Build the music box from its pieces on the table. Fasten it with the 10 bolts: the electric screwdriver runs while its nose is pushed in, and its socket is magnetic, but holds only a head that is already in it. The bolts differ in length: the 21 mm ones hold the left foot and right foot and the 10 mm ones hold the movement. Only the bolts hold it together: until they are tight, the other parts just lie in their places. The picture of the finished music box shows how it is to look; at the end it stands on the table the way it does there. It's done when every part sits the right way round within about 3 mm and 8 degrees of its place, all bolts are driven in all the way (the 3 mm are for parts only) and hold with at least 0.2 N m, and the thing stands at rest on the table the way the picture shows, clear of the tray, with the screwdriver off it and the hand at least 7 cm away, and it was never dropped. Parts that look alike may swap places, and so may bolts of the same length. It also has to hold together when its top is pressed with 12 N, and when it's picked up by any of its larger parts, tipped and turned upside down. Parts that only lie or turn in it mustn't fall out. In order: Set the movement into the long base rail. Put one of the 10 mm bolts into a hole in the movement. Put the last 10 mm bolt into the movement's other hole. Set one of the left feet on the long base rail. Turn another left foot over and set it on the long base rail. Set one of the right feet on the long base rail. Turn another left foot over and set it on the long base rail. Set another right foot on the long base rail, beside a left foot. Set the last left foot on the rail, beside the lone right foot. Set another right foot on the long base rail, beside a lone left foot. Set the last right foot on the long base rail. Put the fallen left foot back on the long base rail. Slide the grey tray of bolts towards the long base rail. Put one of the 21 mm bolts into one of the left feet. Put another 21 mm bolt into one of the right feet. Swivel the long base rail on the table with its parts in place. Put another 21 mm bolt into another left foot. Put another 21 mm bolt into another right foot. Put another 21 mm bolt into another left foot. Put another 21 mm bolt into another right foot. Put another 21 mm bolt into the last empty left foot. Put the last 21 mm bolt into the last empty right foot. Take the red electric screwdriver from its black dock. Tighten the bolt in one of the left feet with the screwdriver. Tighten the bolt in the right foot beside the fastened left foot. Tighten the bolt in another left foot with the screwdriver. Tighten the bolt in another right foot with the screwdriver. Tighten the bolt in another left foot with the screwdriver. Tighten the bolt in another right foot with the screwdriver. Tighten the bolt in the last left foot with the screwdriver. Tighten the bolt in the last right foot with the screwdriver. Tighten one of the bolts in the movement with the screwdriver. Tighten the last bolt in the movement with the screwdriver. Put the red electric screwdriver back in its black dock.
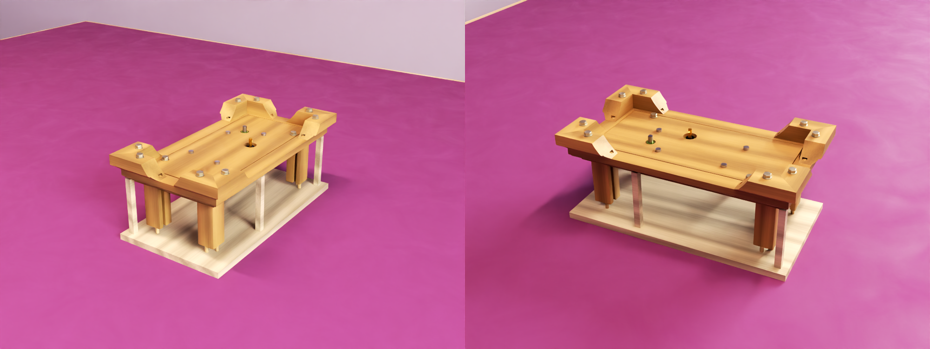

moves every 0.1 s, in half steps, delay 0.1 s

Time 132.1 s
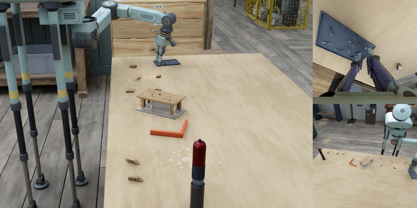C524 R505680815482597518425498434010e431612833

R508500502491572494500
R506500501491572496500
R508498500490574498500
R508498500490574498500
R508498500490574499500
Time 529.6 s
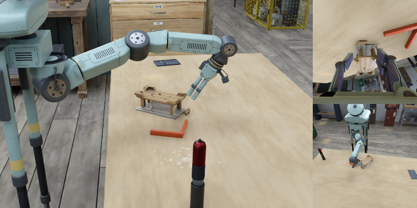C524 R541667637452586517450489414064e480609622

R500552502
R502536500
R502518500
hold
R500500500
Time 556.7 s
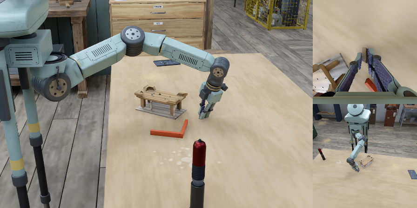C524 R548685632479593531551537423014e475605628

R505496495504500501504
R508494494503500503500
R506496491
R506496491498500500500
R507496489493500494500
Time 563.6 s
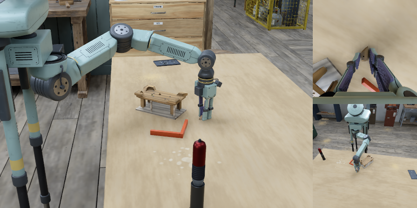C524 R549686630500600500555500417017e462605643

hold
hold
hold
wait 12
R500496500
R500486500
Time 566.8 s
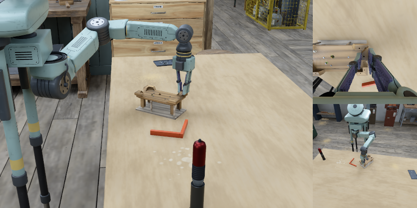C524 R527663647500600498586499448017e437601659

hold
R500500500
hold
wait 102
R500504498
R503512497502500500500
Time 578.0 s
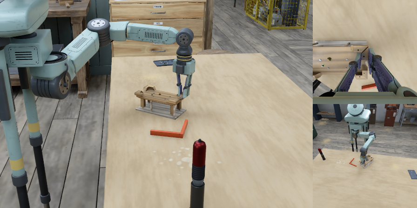C524 R527667647499600499586500448017e438603659

R502506500
R502508500
hold
hold
hold
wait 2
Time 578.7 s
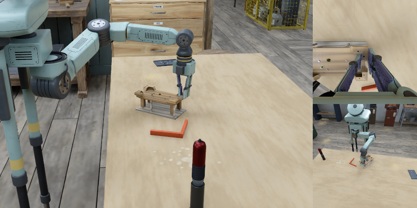C524 R528668647500600499586500448017e438603659

hold
hold
R500504500500500500515
R500504500500500500508
R500502500
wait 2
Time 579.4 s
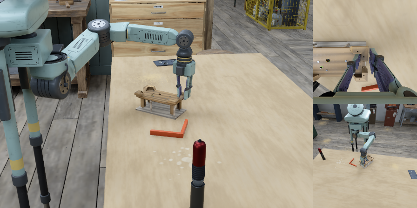C524 R528668647500600499586500448025e438603659

hold
R500498500
R500488500
R500478500
R500472500
R500474500
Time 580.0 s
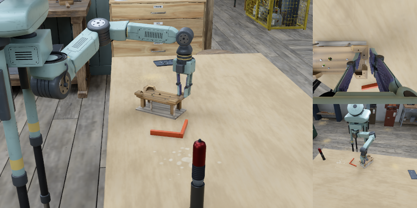C524 R528665647500600499586500448025e438602658

R500484500
R500494502
hold
R500500500
hold
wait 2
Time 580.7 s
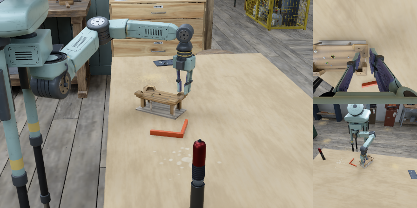C524 R528662647500600499586500448025e438601658

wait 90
R500496500
R499484498
R499474498
R499472498
R498476500
R500486500
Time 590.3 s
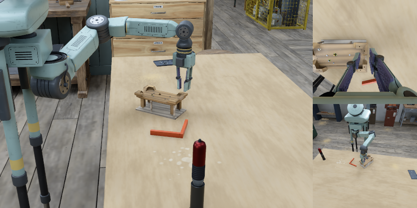C524 R527658646500600499586500448025e438598657

hold
R500500500
hold
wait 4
B500501500
B500503500
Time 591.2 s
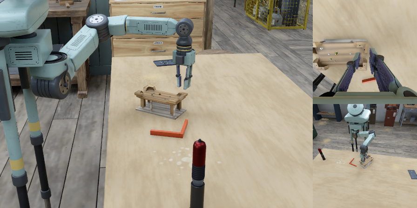C524 R527656647500600499586500448025e438598657

B501506500
B501509500
B501512500
B501514500
B502518499
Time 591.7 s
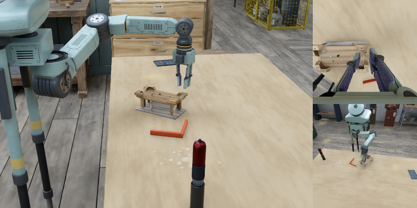C524 R527656651500600499586500448025e438598662

B502520499
B502522500
B502525500
B502528499
B503530499
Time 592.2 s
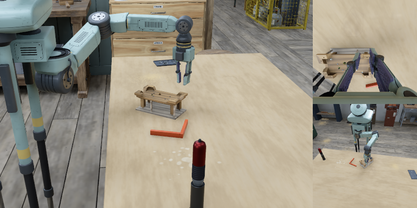C524 R528656662500600499585500448025e438598674

B503532500
B503534500
B503536499
B504539499
B504540499
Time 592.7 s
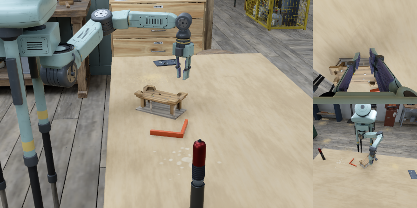C524 R529656679500600499585500448025e439598692

B504541500
B503542499
B504544499
B504545499
B504546500
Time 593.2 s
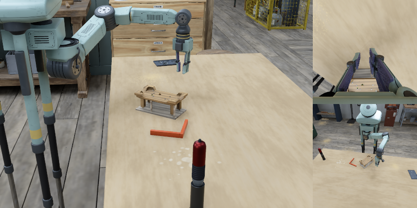C524 R530656701500600499585500448025e440598714

B504547499
B504547499
B505547499
B505547499
B504548499
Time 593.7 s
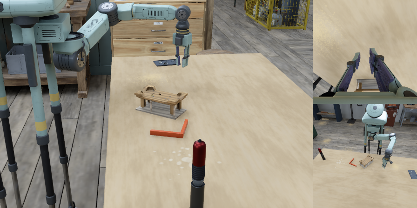C524 R531656725500600499585500447025e442598739

B504548499
B504547499
B504547499
B504547499
B504546500
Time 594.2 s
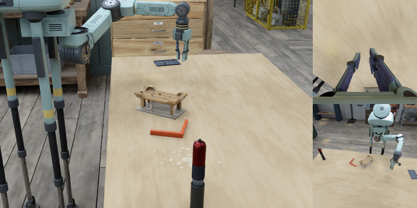C524 R532656749500600499585500447025e443598763

B504544500
B504542499
B504541499
B504540499
B503538500
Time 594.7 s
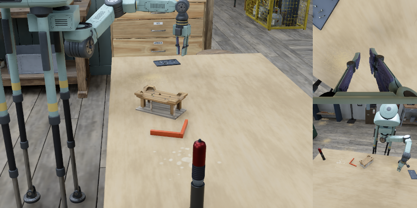C524 R533656772500600499585500447025e444598785

B503537499
B503535499
B503533499
B503530500
B503528500
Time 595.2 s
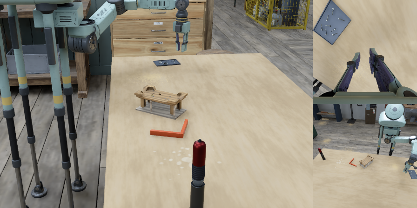C524 R534656789500600499585500447025e445598803

B503526500
B502524499
B502521499
B501517500
B501515500
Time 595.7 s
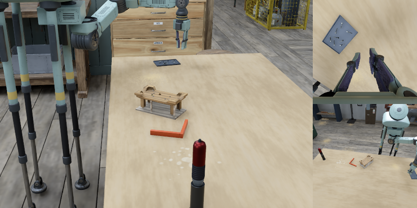C524 R535656802500600499585500447025e446598815

B501513500
B501510500
B501506500
B500503500
hold
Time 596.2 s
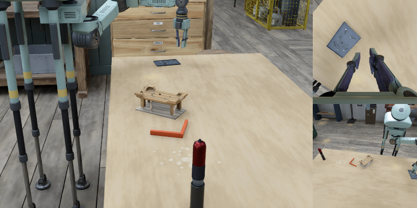C524 R536656807500600499585500447025e446598819

hold
hold
hold
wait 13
R498502501500502500540
R492508506500508500540
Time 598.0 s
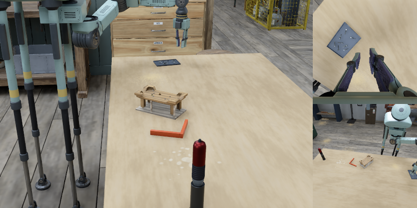C524 R535656807500600499585500447025e446598819

R484518515500518500540
R470530528500534500540
R457544539500550500540
R448554549500558500540
R446556552500562498540
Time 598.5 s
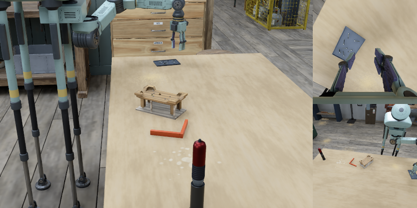C524 R528664814499600499566500425062e437603825

R446556550500560498540
R450552543500554500536
R464538530500538500500
R479522519502524500500
R490510508502512500500
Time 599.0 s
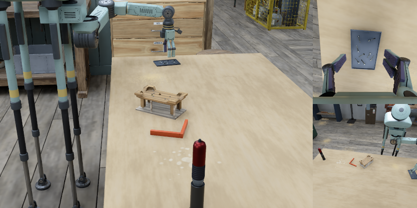C524 R517676824500600500527500404106e426610830

hold
R500500500
hold
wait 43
R500506498500500500496
R501516494
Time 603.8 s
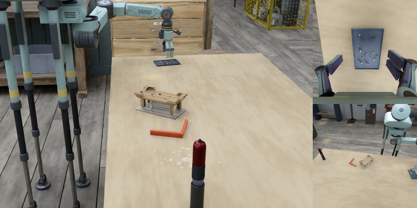C524 R516677825500600500524500403112e426611830

R502528492
R500536492
R498540493
R499536496
R499528498
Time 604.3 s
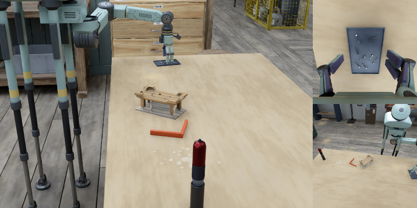C524 R516685823500600500524501403108e426615830

R500520500
R500512500
R500506500
R500502500
hold
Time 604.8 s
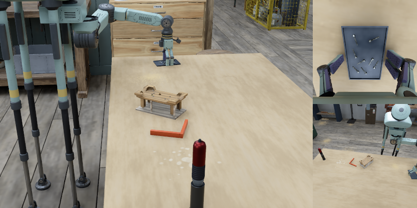C524 R516689823500600500524500403108e426616831

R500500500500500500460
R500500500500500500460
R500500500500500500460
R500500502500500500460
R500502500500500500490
